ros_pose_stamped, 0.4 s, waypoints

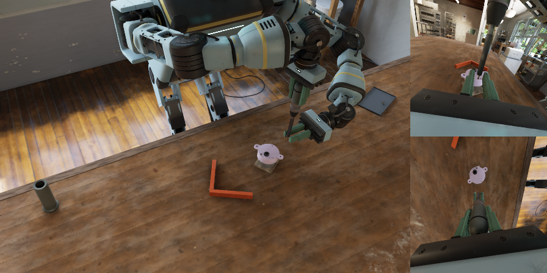R 498 83 1021, -1 1 -100, -98 -17 1, 30. L 498 91 856, 0 -100 -4, -100 0 0, 19. Base. Camera 1139 -537 1727, -62 31 -72, 44 90 1
right_pose: {position: {x: 0.4979, y: 0.0830, z: 1.0210}, orientation: {x: -0.766, y: 0.642, z: 0.008, w: 0.003}}
right_gripper: {position: 0.0304}
left_pose: {position: {x: 0.4977, y: 0.0911, z: 0.8557}, orientation: {x: 0.508, y: -0.510, z: 0.491, w: 0.492}}
left_gripper: {position: 0.0187}
base: {forward: 0.0000, left: 0.0000, turn_left: 0.000}

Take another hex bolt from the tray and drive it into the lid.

right_pose: {position: {x: 0.4983, y: 0.0817, z: 1.0221}, orientation: {x: -0.766, y: 0.642, z: 0.008, w: 0.003}}
right_gripper: {position: 0.0004}
left_pose: {position: {x: 0.4975, y: 0.0872, z: 0.8252}, orientation: {x: 0.528, y: -0.528, z: 0.473, w: 0.467}}
left_gripper: {position: 0.0747}
base: {forward: 0.0000, left: -0.0002, turn_left: 0.000}
